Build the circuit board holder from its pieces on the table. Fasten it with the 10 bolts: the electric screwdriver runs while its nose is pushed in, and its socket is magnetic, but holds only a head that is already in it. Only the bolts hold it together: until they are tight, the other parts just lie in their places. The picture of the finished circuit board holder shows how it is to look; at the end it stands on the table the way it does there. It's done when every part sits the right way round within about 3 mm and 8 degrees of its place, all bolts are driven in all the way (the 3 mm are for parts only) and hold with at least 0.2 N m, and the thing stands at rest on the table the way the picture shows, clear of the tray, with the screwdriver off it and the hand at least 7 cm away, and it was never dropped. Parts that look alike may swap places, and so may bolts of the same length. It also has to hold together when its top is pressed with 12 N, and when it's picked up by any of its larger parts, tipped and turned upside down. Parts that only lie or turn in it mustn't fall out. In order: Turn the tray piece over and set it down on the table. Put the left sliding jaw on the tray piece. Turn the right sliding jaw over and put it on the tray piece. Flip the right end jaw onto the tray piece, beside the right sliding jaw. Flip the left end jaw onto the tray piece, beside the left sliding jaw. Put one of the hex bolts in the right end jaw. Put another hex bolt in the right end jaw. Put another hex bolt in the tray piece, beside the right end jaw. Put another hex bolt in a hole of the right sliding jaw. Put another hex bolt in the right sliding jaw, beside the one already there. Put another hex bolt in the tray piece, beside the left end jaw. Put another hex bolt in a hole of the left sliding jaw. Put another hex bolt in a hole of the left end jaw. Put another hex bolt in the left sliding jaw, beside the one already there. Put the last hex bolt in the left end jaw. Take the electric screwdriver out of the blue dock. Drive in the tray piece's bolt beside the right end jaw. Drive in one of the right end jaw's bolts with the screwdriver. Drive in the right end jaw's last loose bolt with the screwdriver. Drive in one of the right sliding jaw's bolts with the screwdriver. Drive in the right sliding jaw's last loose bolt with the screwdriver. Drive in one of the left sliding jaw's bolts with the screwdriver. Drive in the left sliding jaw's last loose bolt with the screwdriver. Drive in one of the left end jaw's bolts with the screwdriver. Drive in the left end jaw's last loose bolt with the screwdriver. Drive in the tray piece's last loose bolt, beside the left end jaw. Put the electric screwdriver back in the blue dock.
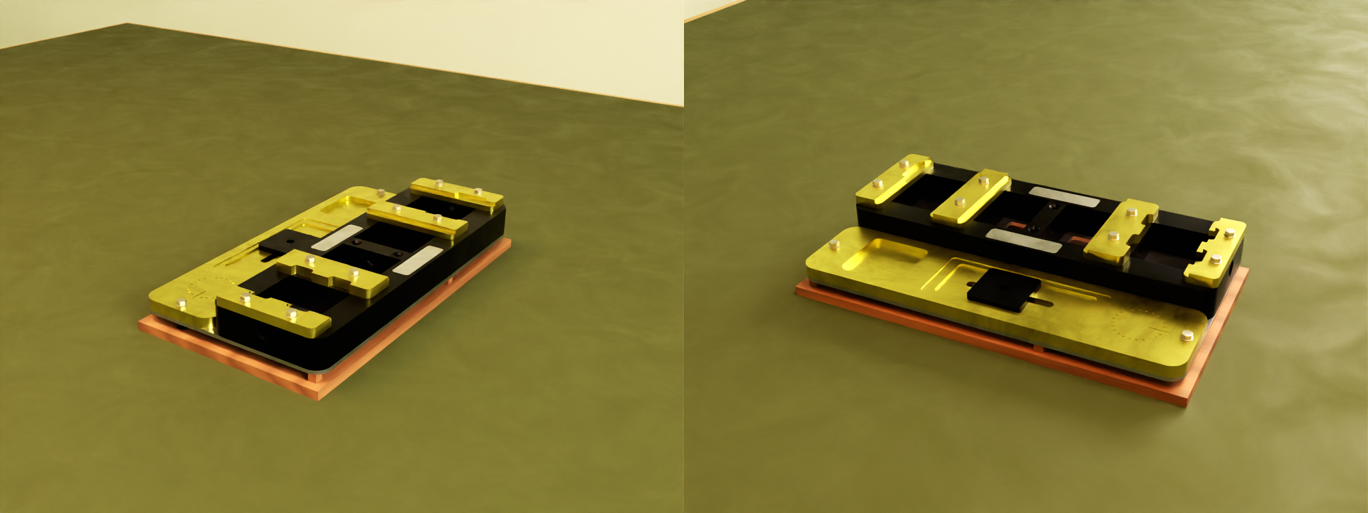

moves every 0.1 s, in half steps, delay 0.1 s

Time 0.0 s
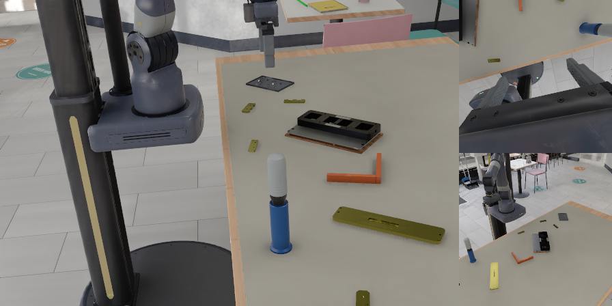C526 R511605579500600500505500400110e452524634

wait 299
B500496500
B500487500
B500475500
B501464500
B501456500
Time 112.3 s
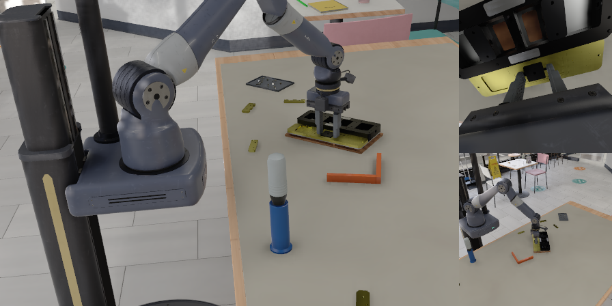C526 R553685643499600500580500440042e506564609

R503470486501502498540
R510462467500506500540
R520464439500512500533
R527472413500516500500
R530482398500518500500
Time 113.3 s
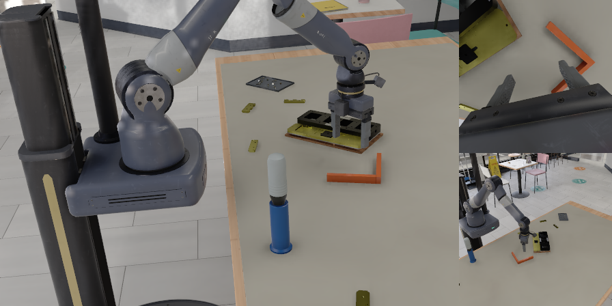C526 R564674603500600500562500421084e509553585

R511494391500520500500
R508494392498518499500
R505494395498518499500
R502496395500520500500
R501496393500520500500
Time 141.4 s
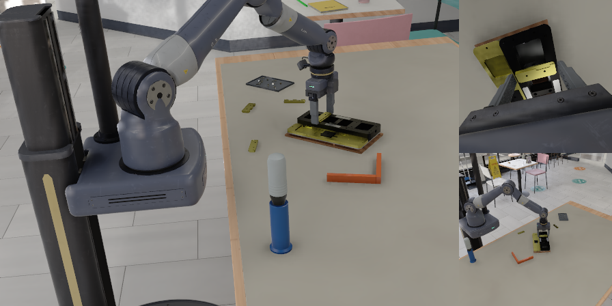C526 R552681665500600499560500580078e502571620

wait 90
R499494497
R499488497
R498480499
R498472499
R498472499
R498480499
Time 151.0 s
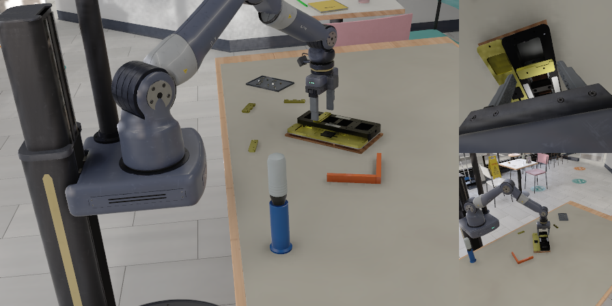C526 R553677665500600499560500580078e501568619

R498490499
hold
hold
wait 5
B500502500
B500507500
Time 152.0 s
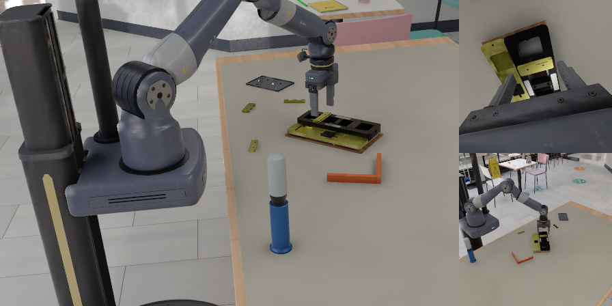C526 R552675665500600499560500580078e501568619

R498498499 B500515500
R498498499 B500524500
B500532500
B500539500
B500544500
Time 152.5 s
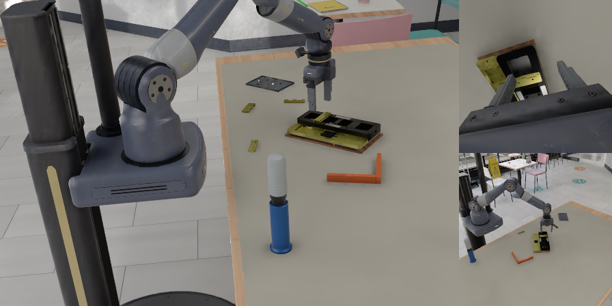C526 R552675680500600499560500580078e500568633

B499550500
B499556500
B500562500
B500564500
B500567500
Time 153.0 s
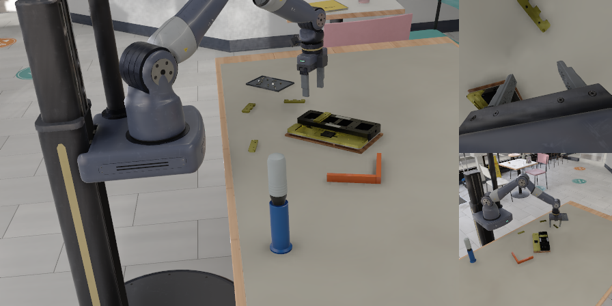C526 R550675711500600499560500580078e498568664

B500569500
B500570500
B499570500
B499570500
B500567500
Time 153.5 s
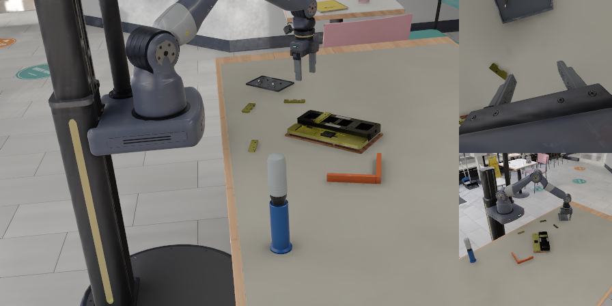C526 R547675750500600499560500580078e496568703

B500563500
B500560500
B500555500
B500551500
B500543500
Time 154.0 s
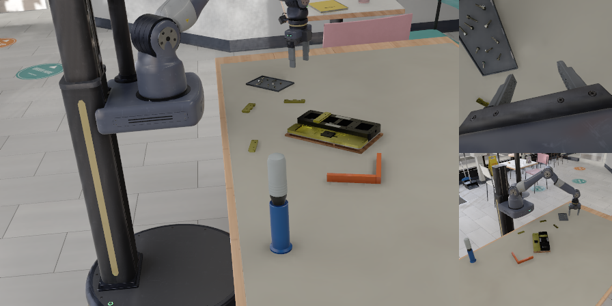C526 R545675782500600499560500580078e494568735

B500536500
B499529500
B499522500
B500514500
hold
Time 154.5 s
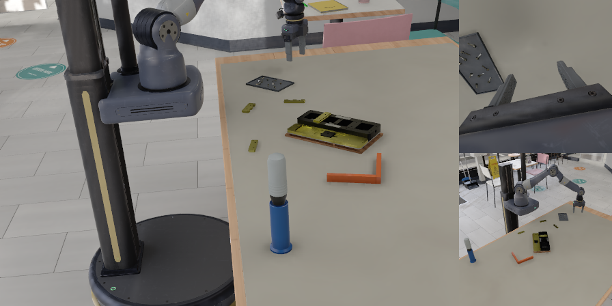C526 R544675796500600499560500580078e493568749

hold
hold
hold
hold
hold
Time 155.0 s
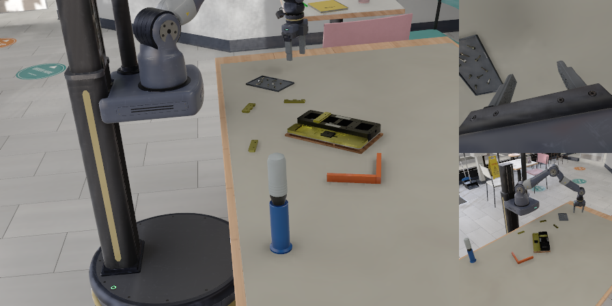C526 R545675796500600499560500580078e493568750

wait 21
R497498496
R495496493
R490496484498502499462
R483494471496506498500
R474494455492510498500
R461492435482520495500
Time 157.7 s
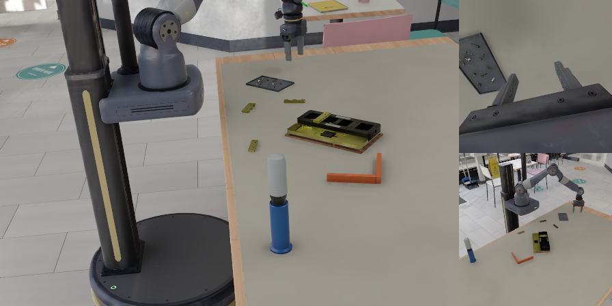C526 R542674792501600497563501578061e491563747

R451490421474530493500
R446490413471536492500
R448494413468540492500
R447494410464540491500
R447494410464540491500
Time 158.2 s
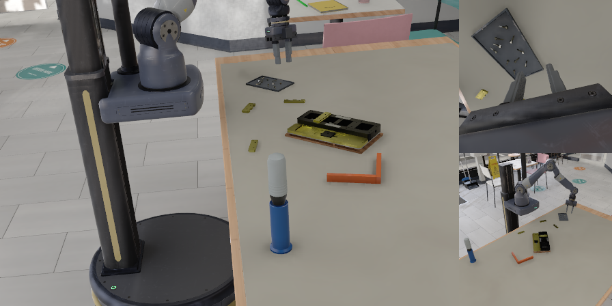C526 R529673770503596472584513553040e485555745

R447496410466540492500
R447500410466540492500
R448500413466540492500
R447500414466540492500
R446502412466540492500
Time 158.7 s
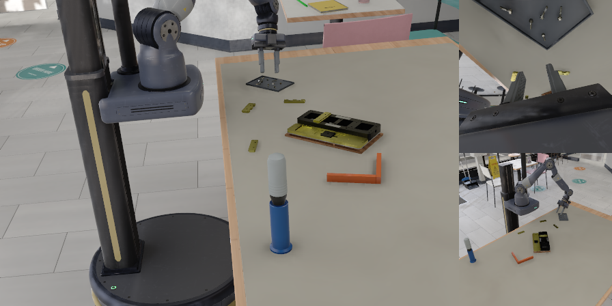C526 R515673746495582443598515513040e484554745

R448504413468538492500
R448506413470538493500
R449508415470536493500
R455512425471532494500
R464514439478526495500
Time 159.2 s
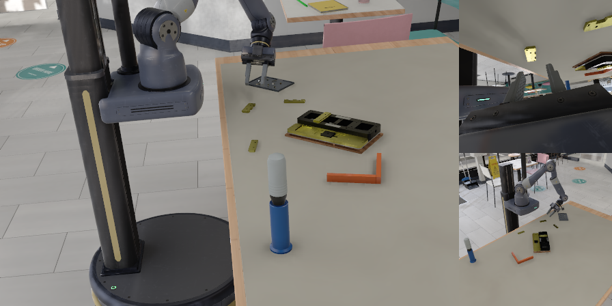C526 R501675722477564427597506474040e491560744

R475516458486518497500
R486518475492510498500
R495518488496504498500
R497514496
hold
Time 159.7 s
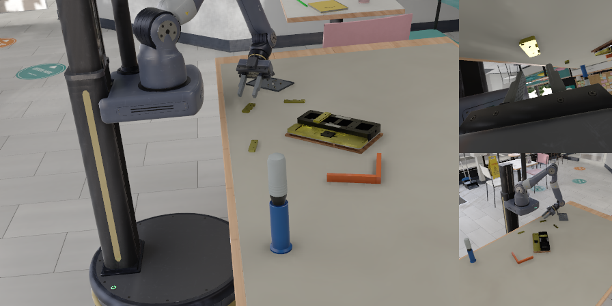C526 R497679714469557424593500463040e496565744

hold
hold
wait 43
R499502497
R500510496
R503518495
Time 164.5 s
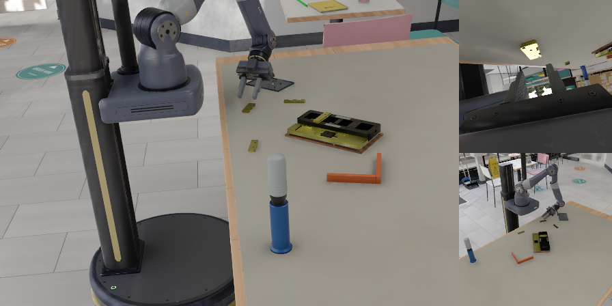C526 R497680714470557424593500463040e496566744

R503522495
R501520494
R500516496
R499512497
R499508497
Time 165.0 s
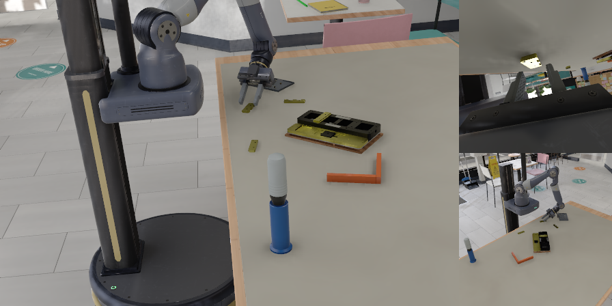C526 R498686713469557424593500463040e499570745

R499508497
R498506499
hold
R500500500
R501502498
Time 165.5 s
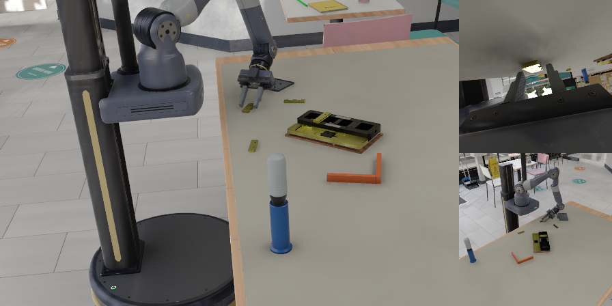C526 R497687713470557424593500463040e499572745

hold
hold
R498498499500500500460
hold
hold
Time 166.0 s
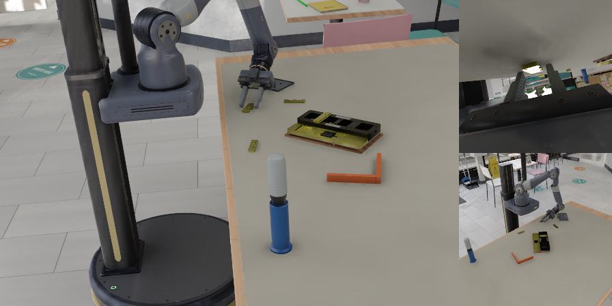C526 R498688713469557424593500463033e499572745

hold
hold
hold
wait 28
R499496497
R499488497501500498500
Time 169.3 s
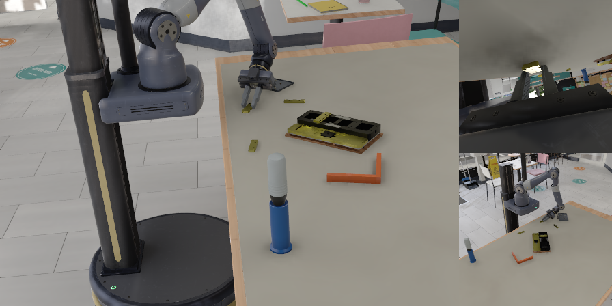C526 R498687713469557424593500463024e499572745

R503480495510506503500
R507476490524514510500
R514476485537522515500
R519480481548524516500
R521484477554522514500
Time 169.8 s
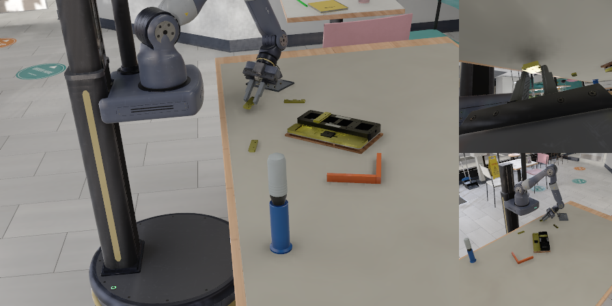C526 R501682710454571446586520453024e502561729

R523488478556520509500
R525490477559518503500
R524490476559514499500
R526490475558512492500
R527490473557510485500
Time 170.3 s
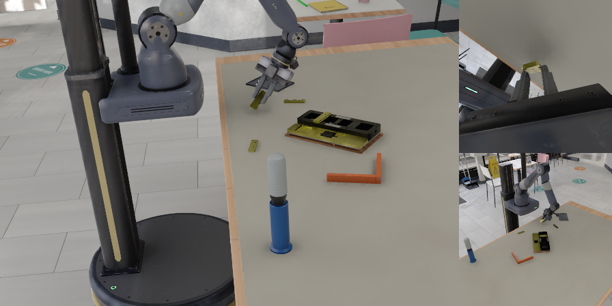C526 R508679705447585498578547459024e503553702

R530490473555506477500
R530492473552502468500
R529492474548500464500
R530494473542500458500
R531494471535498455500
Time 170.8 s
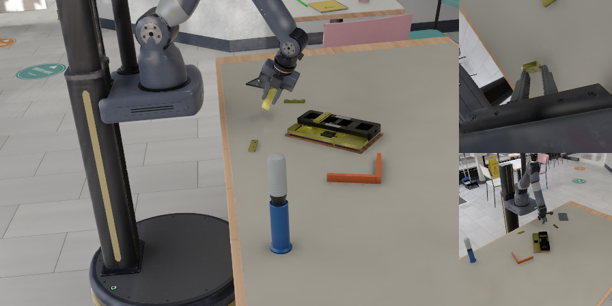C526 R516677697473587541590538479024e498549681

R533496472527496451500
R529500474518494451500
R526506475512492455500
R519510481506494467500
R510514489502498483500
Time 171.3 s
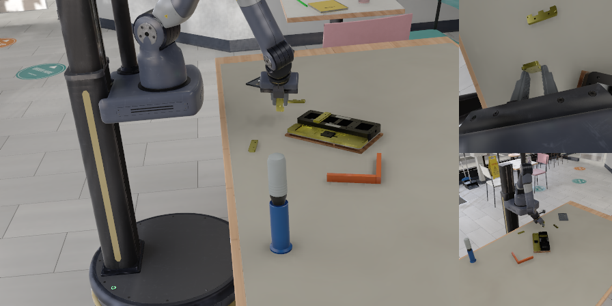C526 R524678691506583556599501488024e494550669

R504514497
R500510500502498501500
R499506502
hold
hold
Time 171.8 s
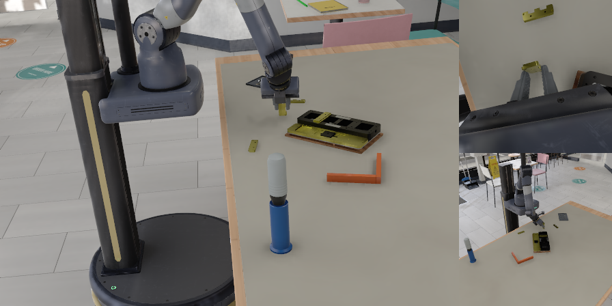C526 R524681690507582557599500489024e496552668

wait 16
R500502500
R499504502
R499504502
R497504501
hold
